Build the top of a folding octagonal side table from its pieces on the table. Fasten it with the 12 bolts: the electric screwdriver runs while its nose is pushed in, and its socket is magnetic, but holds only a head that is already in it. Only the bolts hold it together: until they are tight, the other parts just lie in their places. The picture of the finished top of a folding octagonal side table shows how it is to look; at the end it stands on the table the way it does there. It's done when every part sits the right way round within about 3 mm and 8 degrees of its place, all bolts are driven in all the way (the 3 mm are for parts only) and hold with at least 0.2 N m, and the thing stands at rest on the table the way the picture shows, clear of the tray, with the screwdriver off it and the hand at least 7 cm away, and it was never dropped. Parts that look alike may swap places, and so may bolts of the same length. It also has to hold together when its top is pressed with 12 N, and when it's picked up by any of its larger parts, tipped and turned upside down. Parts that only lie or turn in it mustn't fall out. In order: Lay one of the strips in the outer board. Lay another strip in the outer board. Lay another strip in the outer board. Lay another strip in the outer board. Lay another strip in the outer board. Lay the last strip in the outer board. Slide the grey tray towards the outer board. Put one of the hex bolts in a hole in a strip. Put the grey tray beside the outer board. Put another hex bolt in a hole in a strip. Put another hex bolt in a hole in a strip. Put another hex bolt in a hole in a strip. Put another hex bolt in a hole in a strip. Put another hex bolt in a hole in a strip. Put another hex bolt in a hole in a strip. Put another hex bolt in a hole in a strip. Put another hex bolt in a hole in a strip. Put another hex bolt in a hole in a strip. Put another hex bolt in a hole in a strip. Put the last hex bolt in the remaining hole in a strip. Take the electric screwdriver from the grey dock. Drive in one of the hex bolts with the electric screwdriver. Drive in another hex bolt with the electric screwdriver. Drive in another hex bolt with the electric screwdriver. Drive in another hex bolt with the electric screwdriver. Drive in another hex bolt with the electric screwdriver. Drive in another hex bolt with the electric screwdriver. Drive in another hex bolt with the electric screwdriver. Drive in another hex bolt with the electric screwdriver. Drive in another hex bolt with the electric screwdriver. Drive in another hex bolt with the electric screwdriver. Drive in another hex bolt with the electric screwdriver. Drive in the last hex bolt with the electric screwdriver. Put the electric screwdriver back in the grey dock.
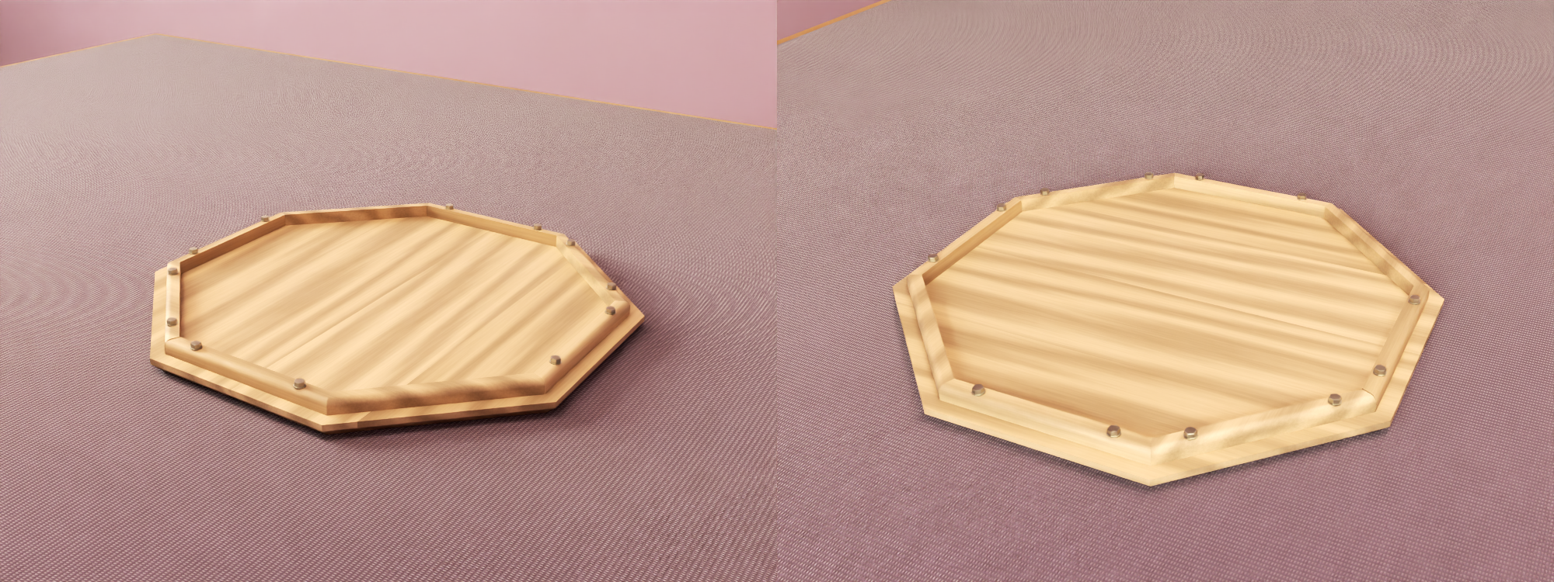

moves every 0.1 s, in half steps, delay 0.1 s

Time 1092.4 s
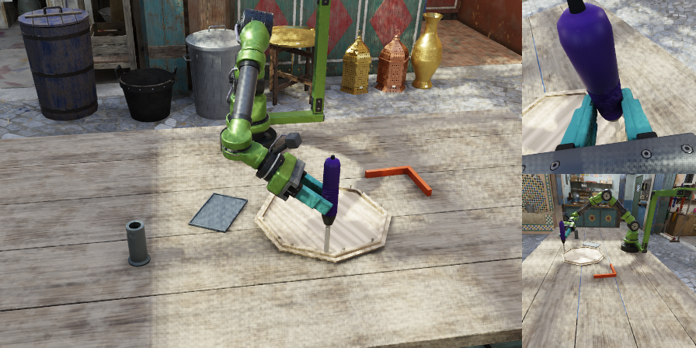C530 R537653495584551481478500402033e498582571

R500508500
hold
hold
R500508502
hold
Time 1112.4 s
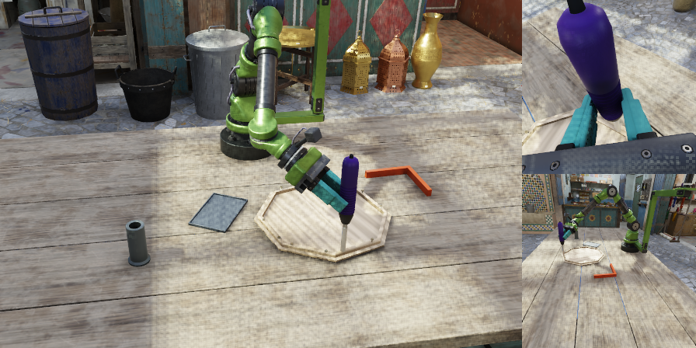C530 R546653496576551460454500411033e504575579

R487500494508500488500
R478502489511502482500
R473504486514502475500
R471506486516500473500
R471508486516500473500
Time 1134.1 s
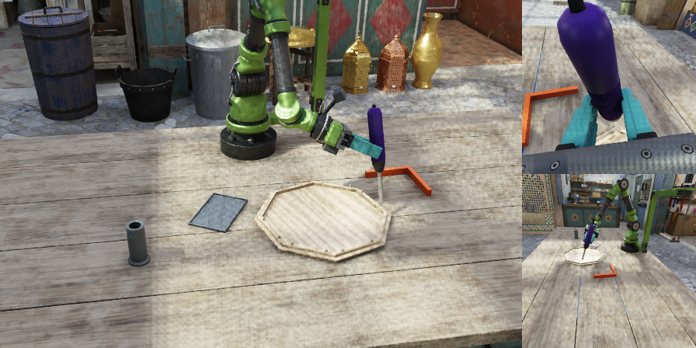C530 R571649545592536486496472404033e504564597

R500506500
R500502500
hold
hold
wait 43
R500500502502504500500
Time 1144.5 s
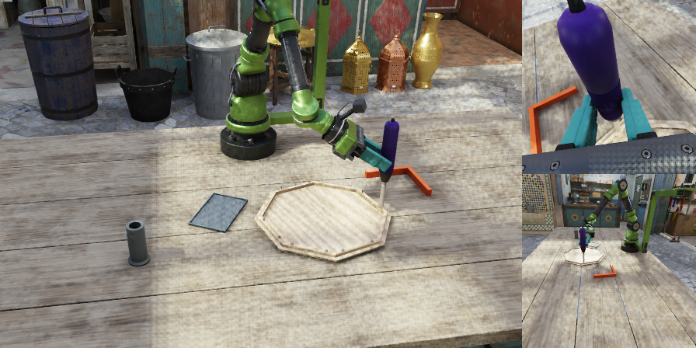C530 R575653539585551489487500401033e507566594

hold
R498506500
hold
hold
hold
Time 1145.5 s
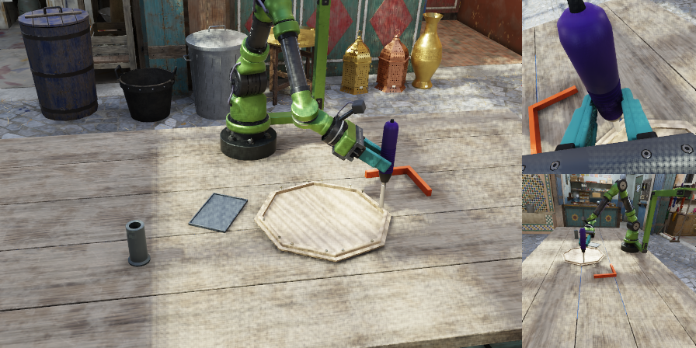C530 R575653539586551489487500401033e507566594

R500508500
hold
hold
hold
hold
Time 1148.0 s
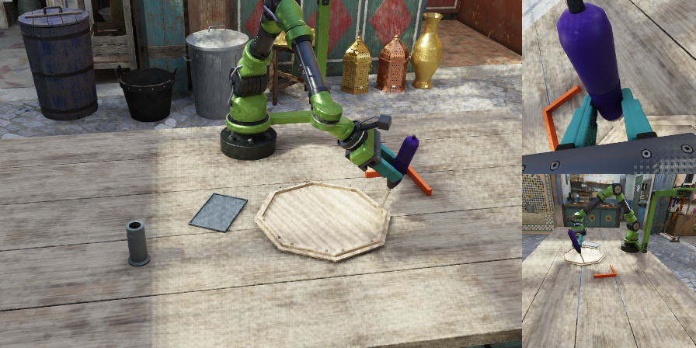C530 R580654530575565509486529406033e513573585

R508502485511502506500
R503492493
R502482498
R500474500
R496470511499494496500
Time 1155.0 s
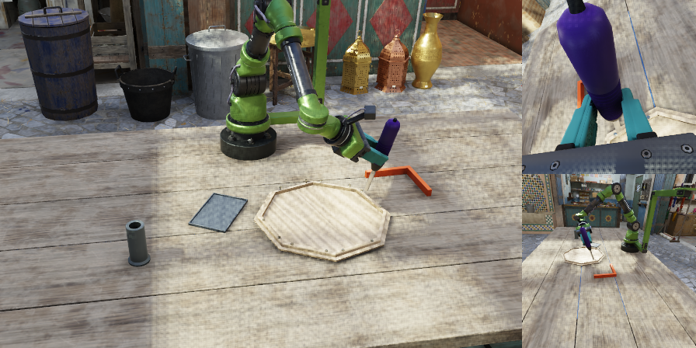C530 R572651546576555534520530407033e507572584

R493500507503478493500
R493500507503482493500
R495500505501486496500
R496498503502492498500
R498498502502496498500
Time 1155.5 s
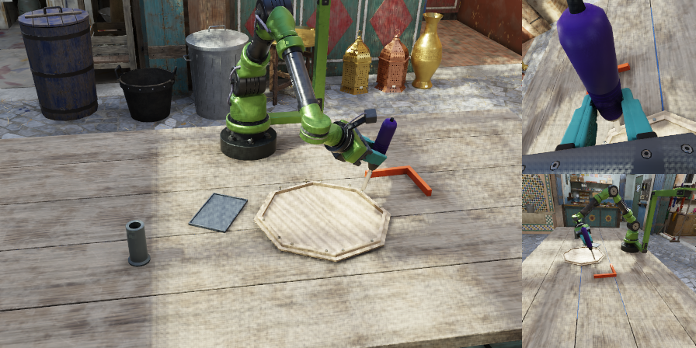C530 R571651548572551548536531412033e508576579

R500500500
R500504500
R498504500
hold
R498500502
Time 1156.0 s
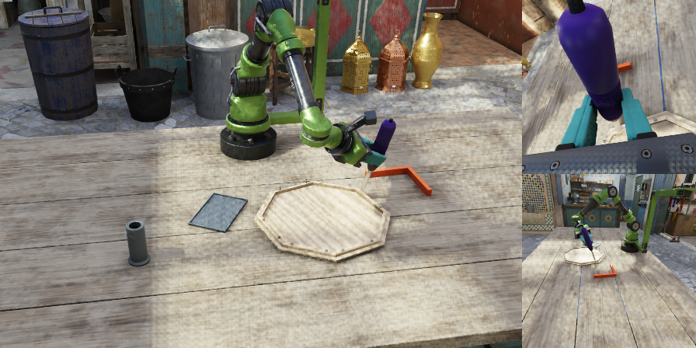C530 R571652548571550549538531413033e508577578

R498500502
R499500504
R497498509495498497500
R493494517487498492500
R488494524478500489500
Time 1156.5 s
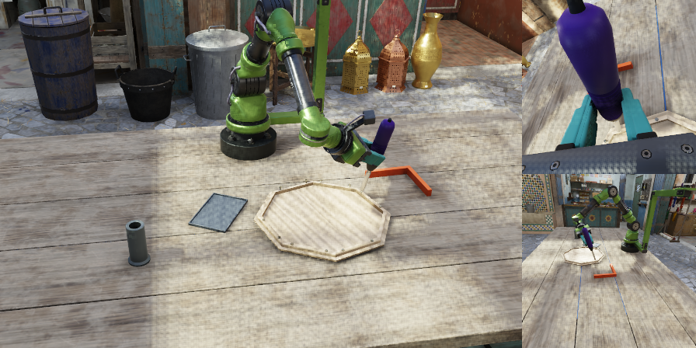C530 R570652549571550549539529413033e508576579

R484494527476500488500
R484496527478500487500
R486498527478500487500
R489498522482498491500
R494498511491498495500
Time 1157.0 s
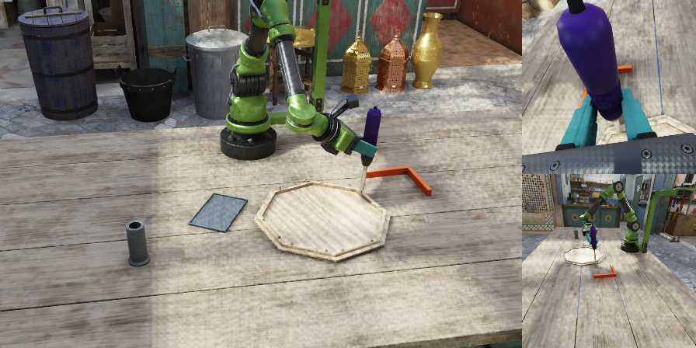C530 R567651556578552536540504408033e505568589

hold
hold
hold
hold
R500500500
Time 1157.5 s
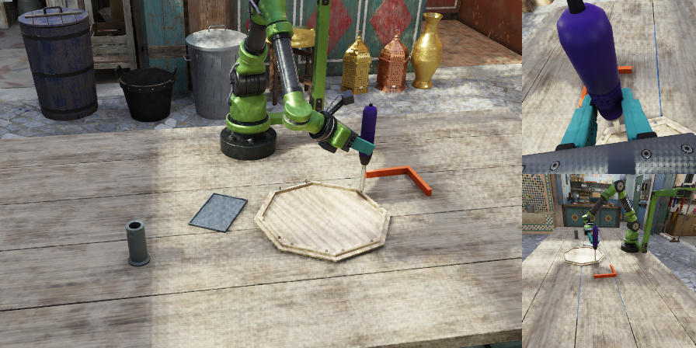C530 R566651557578551535541500409033e504567591

hold
R500504500502500500500
R498506500
R498508500
R500510502
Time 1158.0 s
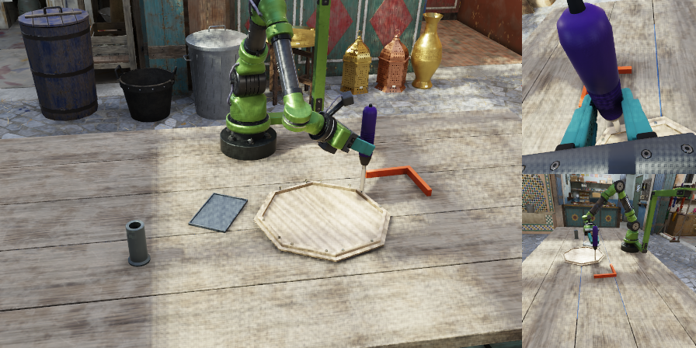C530 R566651557579551535541500409033e504568590

hold
R500508502
hold
hold
hold
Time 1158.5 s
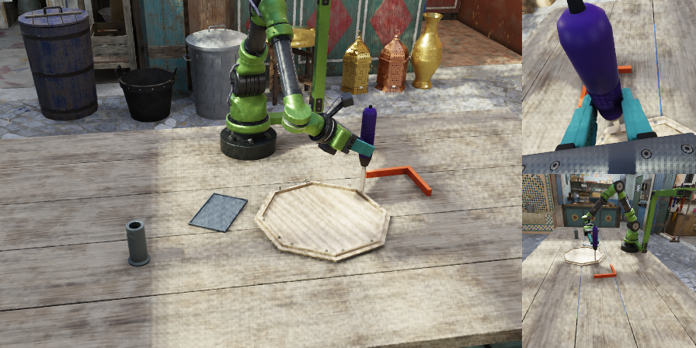C530 R566652557579551535541500409033e504568590

hold
hold
hold
hold
R500508502
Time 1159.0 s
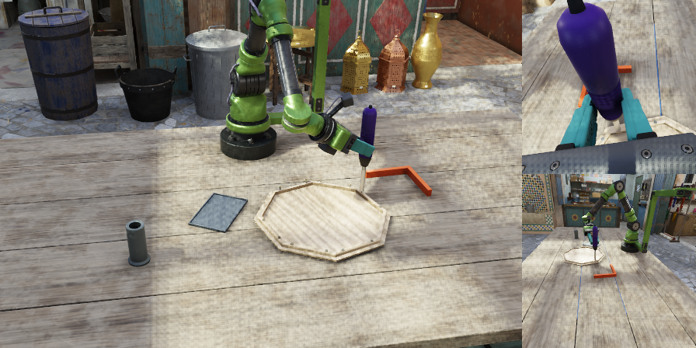C530 R566652557579551535541500409033e504568590

hold
hold
hold
hold
R500508502
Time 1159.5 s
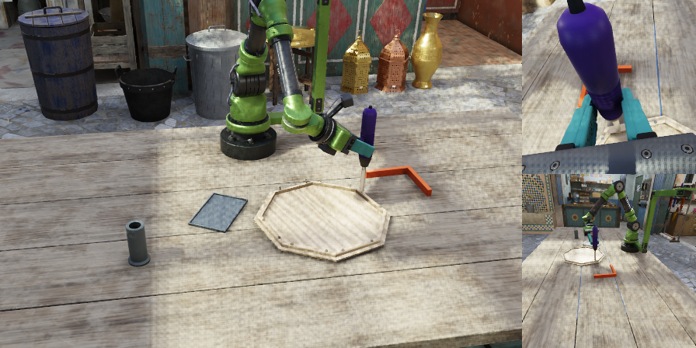C530 R566652557579551535541500409033e504568589

hold
hold
hold
hold
hold
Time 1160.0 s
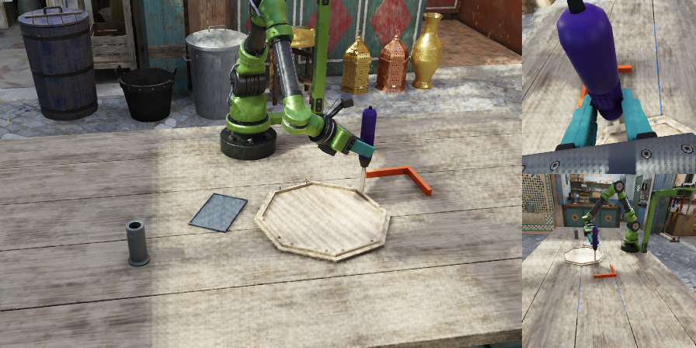C530 R566653557579551535541500409033e504568589

hold
hold
R500508502
hold
hold
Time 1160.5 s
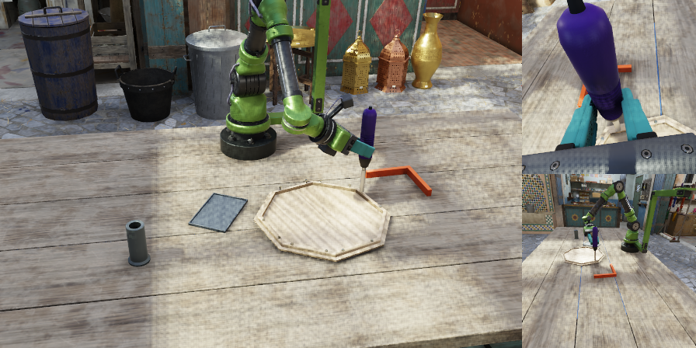C530 R566653557579551535541500409033e504568589

hold
hold
hold
hold
hold
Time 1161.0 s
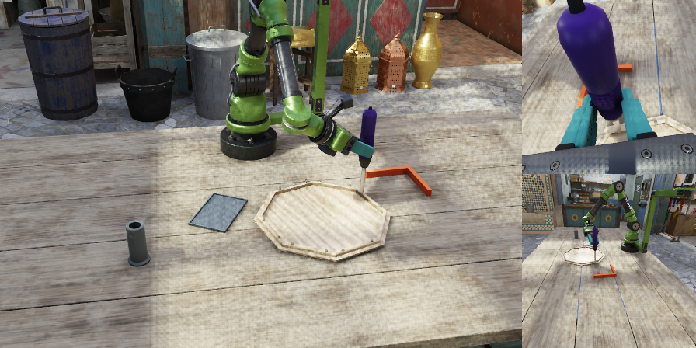C530 R566653557579551535541500409033e504568589

hold
hold
R500506502
hold
hold
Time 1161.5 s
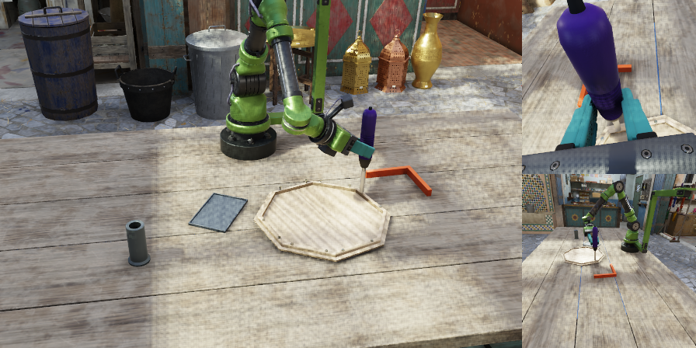C530 R566653557579551535541500409033e504568589

R500506502
hold
hold
R502506500
hold
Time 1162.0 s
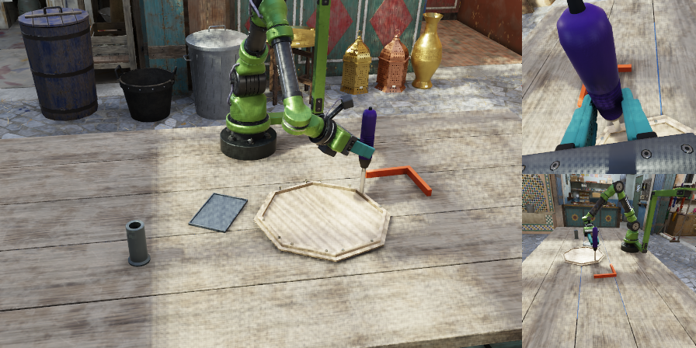C530 R566653557579551535541500409033e504568589

R500506502
hold
hold
hold
hold
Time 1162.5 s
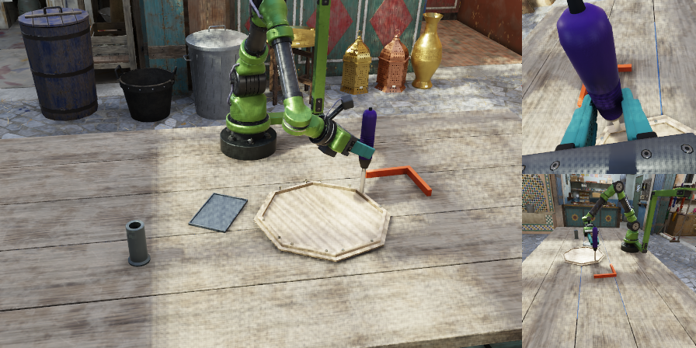C530 R566653557578551535541500409033e505569589

hold
hold
hold
hold
hold
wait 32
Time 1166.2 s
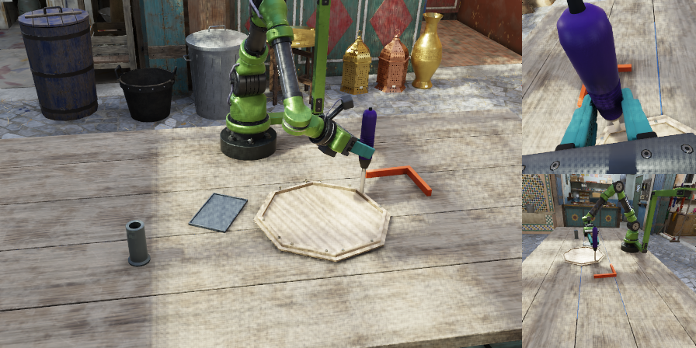C530 R566653557578551535541500409033e504569589

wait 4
R500502502
R500498502
R504498499501500504500
R508498499503500508500
R515500495505500515500
R523502492508500523500
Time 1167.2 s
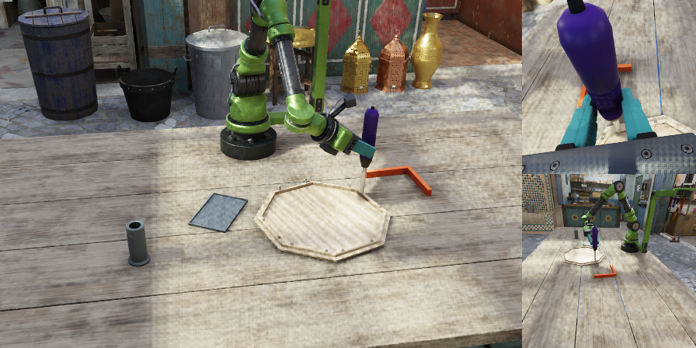C530 R567653557577553536541502409033e505568589

R527504489509500527500
R528504487509502529500
R530506487509502529500
R531508489509500529500
R529508491509500527500
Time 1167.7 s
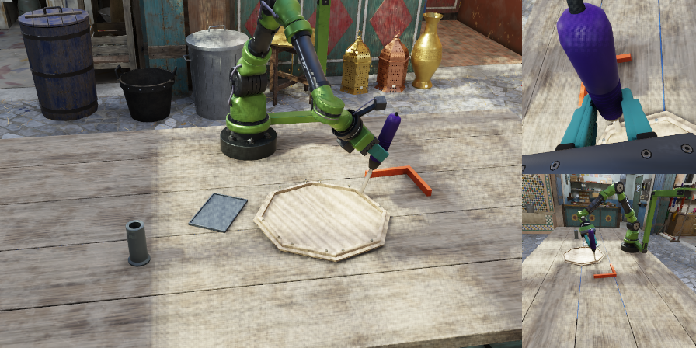C530 R574654554561568541538520410033e512571588

R523506492506500521500
R515500493504502512500
R506492497
R500482500
R498476502498500498500
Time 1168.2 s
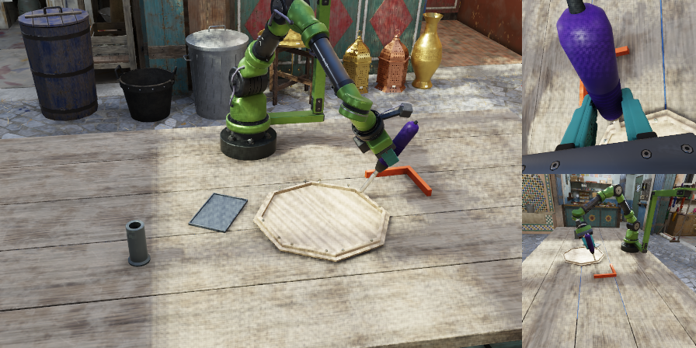C530 R579655552549575545533531411033e517574586

R493472505495504497500
R486470511495510493500
R478472514492516489500
R472480517488518488500
R473488519488516490500
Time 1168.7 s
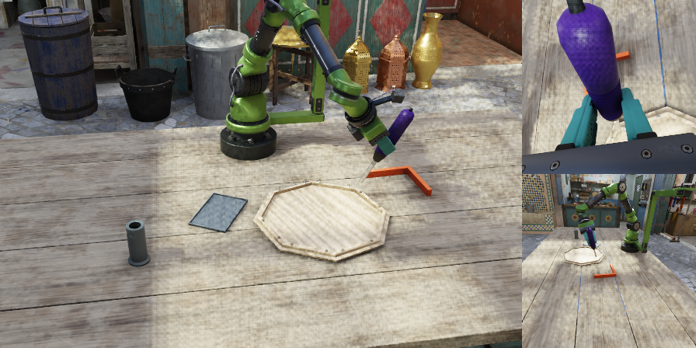C530 R576648555556574537528525407033e512568593

R476496516492514491500
R484504511495510495500
R489510508495508497500
R493512505
R496510503500502498500
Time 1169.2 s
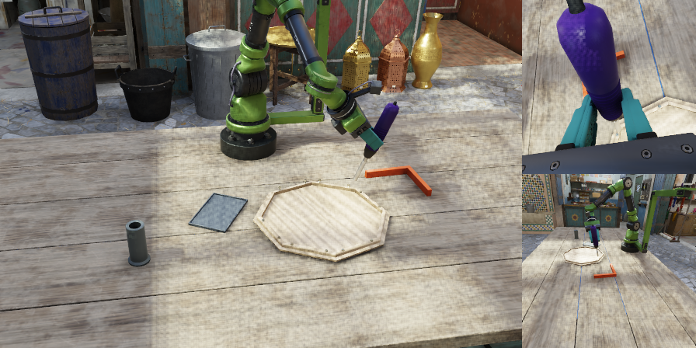C530 R571648558565572524518516403033e506563602

R500508500
R500506500
hold
R500500498
hold
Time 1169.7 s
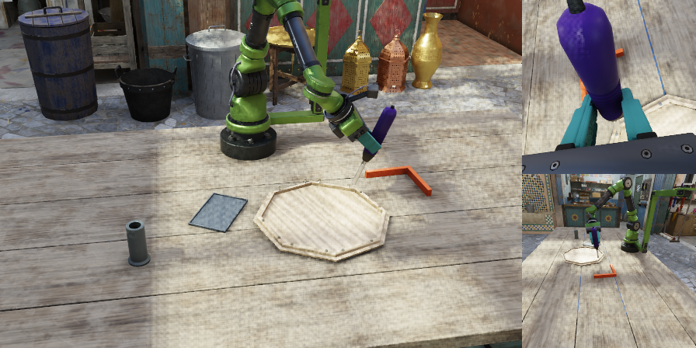C530 R570651559565572523517516403033e506563602

hold
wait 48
R498498502
R493500505500500498500
R489500506
R488500504
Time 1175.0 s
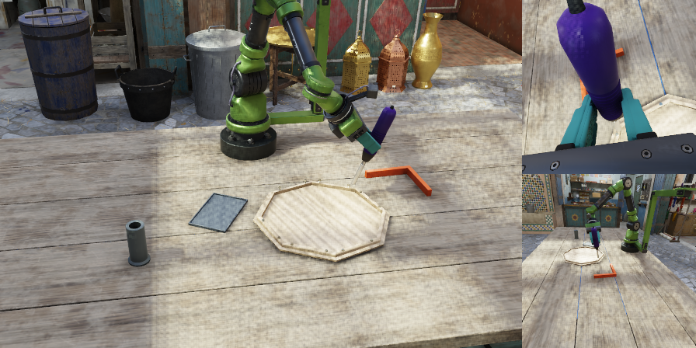C530 R570651559566572523517515403033e506563602

R492500503
R496502503
R498504500
R500504500
R500502500
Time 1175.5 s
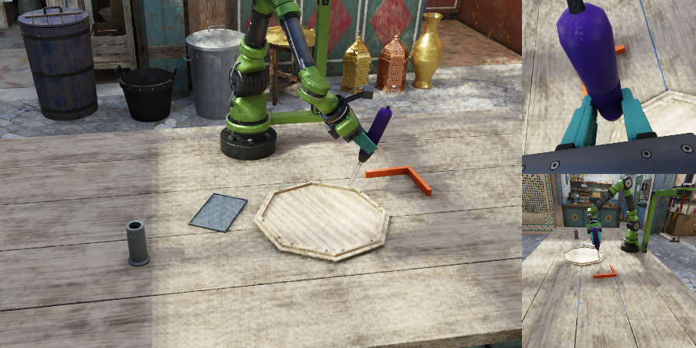C530 R568652560566572523517515403033e505562602

R498500500
R496500501
R494500503
R492498503499500496500
R483496507495500485500
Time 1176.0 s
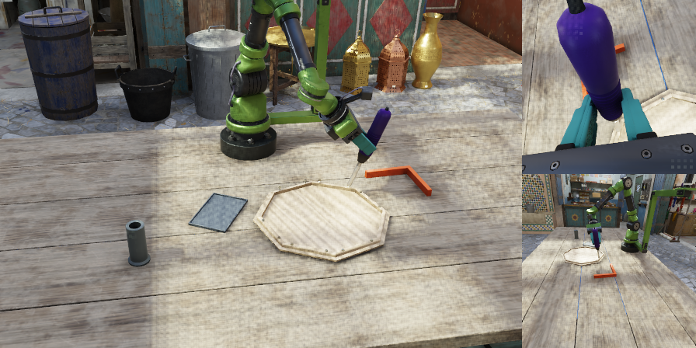C530 R568652560566572523517515403033e505562602

R475494508492500477500
R473496511491500473500
R475498510493500473500
R475500508491500473500
R479498508494498479500
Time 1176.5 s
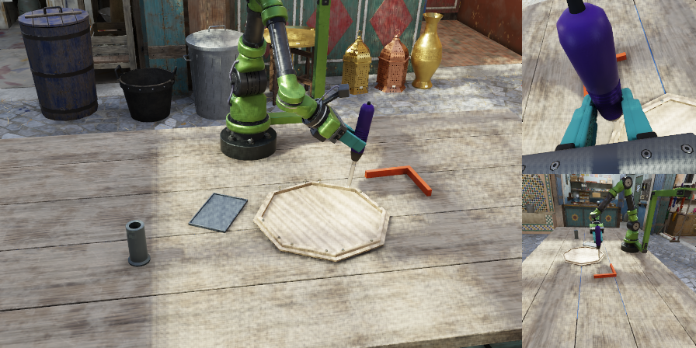C530 R562651562579558518519505402033e501561603

R490500504498498488500
R498500500
R500500500500500500500
hold
hold
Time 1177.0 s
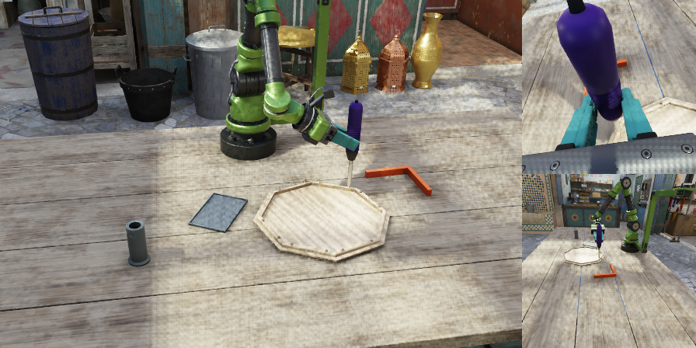C530 R559651563584551517520501402033e500562602

hold
hold
hold
hold
R502502500
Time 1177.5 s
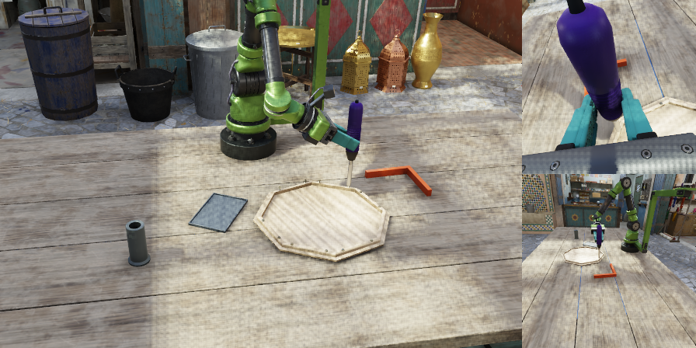C530 R559651563584552517520501402033e500562602

R500506500
R500508500
R500508500
R500508502
hold
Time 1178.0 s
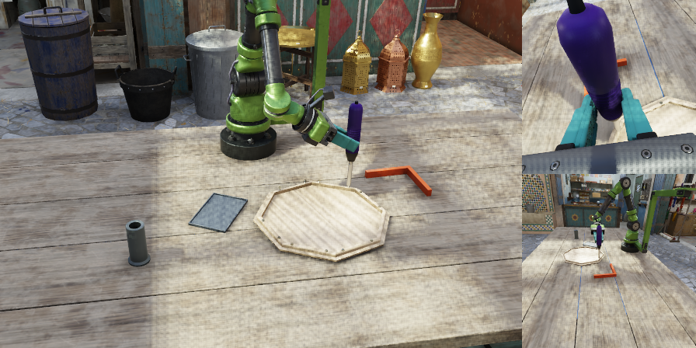C530 R558652563584551517520501402033e500562601

R500506502
hold
hold
hold
hold
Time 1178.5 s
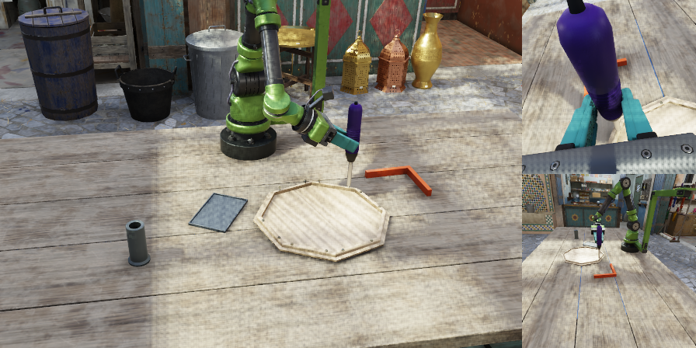C530 R558652563584551517520500402033e500562601

hold
R500506500
hold
R500506502
hold
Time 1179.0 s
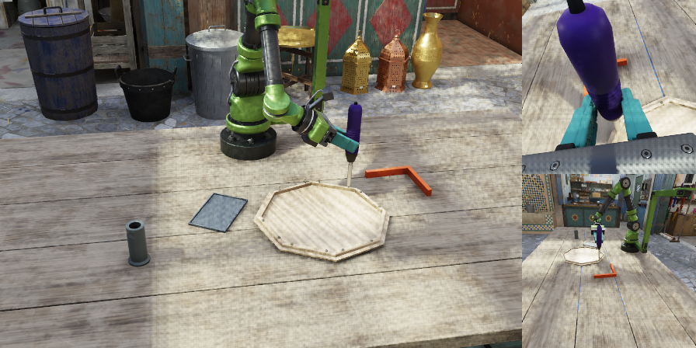C530 R558652563584551517520500402033e500562600

hold
hold
hold
R500506502
hold
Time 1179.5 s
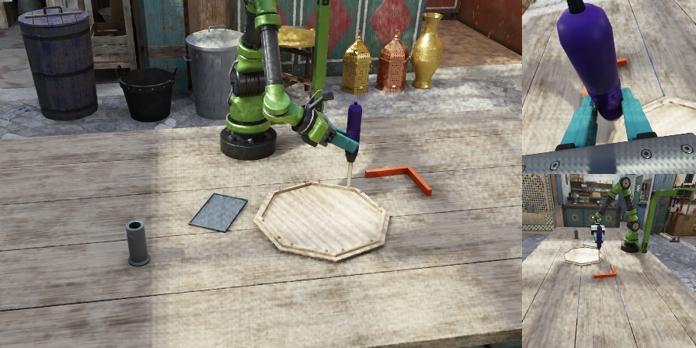C530 R558653563584551517520500402033e500562601

hold
R502506502
hold
hold
R500506500
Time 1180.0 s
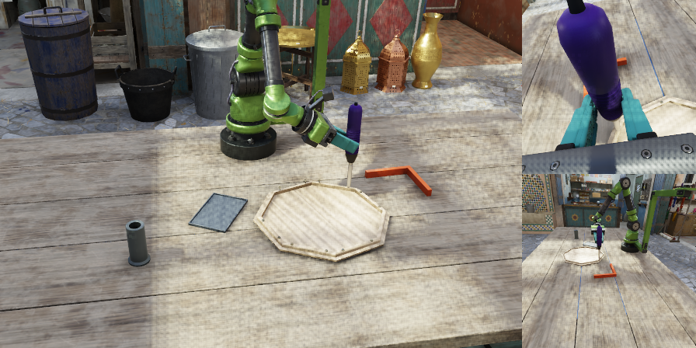C530 R558653563584551517520500402033e500562600

hold
hold
hold
hold
hold
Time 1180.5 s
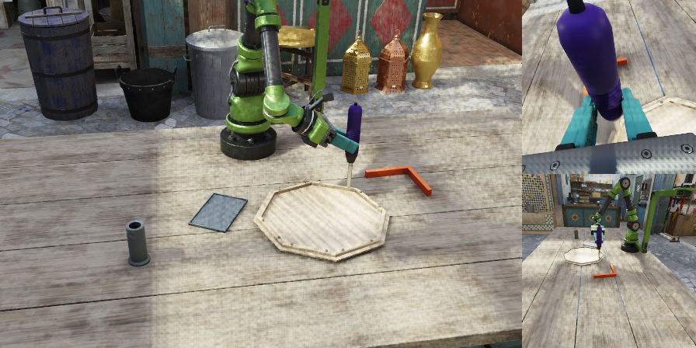C530 R558653563584551517520500402033e500562600

hold
hold
hold
R500506502
hold
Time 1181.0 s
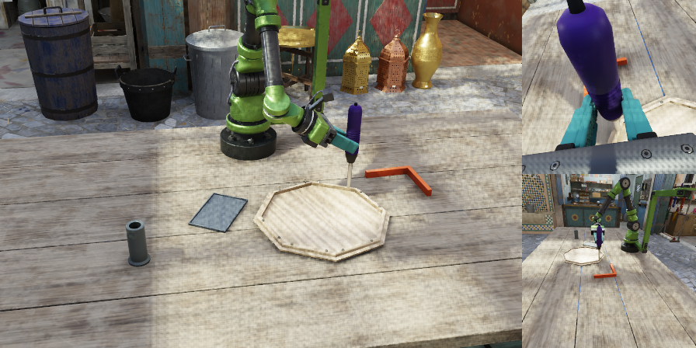C530 R558653563584551517520500402033e500562600

hold
R500506500
hold
hold
hold
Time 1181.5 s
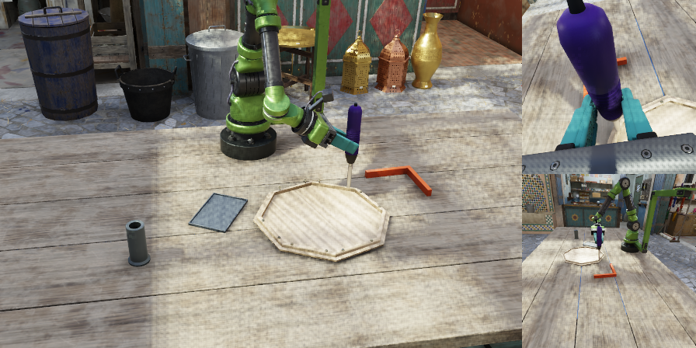C530 R558653563584551517520500402033e500563600

hold
R500506502
hold
hold
hold
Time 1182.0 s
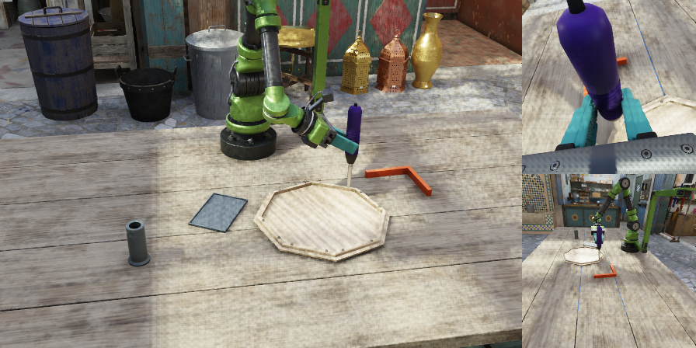C530 R558653563584551517520500402032e500563600

R500506500
hold
hold
hold
hold
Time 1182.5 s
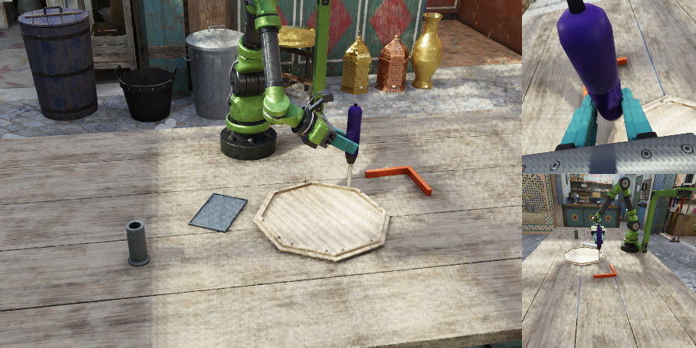C530 R558654563584551517520500402033e500563600

hold
hold
hold
R500502502
R500498500
